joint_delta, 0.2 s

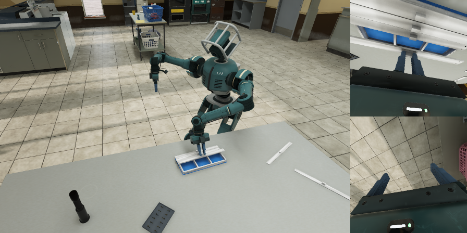R joints 108 72 -91 113 -78 103 -97, 390 -336 261, 1 0 -100, 64 77 0, 110. L joints 96 32 -119 84 -110 79 -58, 562 276 78, 22 45 -87, -90 43 0, 17. Torso joints 350. Base. Camera 1345 799 999, -59 -57 -57, -70 72 0

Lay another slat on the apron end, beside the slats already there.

L492497498495496494503483
